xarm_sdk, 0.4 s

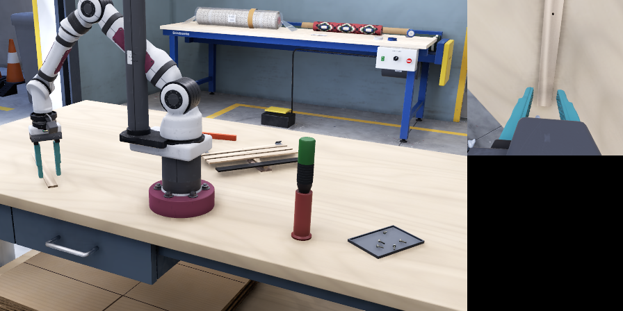R -50 404 34, 1 0 -100, 80 -60 1, 36. Camera -1171 -719 600, 85 42 -32, 44 -90 2
arm.set_servo_cartesian([-49.9, 403.8, 34.3, 179.4, -0.2, 52.9])
arm.set_gripper_position(385)

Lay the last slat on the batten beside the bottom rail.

arm.set_servo_cartesian([-49.9, 403.8, 31.5, 179.9, 0.0, 52.9])
